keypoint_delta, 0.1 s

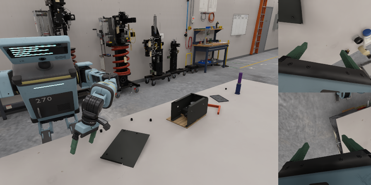R -872 332 650, 0 100 0, 88 0 47, 110. L -275 488 648, -34 94 -9, -38 -22 -90, 110. Base. Camera 624, -1 35 94, 100 4 0

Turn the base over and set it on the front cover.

R500499500500500500500500500 L526502505529525511536497514 B500500500
